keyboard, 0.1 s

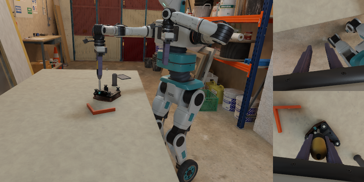R -222 310 1250, -1 100 0, -32 0 95, 34. L 172 213 1154, 0 100 0, -3 0 100, 40. Base. Camera 491, 1 32 95, 100 -4 0

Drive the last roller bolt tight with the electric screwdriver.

R> x10
